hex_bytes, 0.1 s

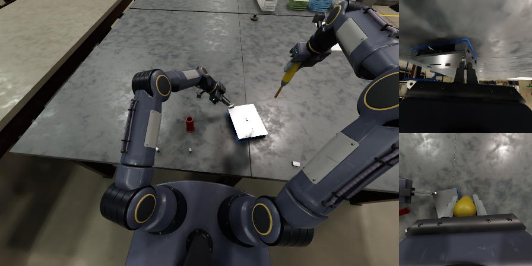R 382 388 541, -3 93 37, 100 1 7, 34. L 159 614 557, 72 68 -14, 21 -2 98, 6. Base. Camera 691, 0 86 51, 100 0 0

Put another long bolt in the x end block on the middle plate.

800800800800800800FF18167FB80B800800800FF7800800800
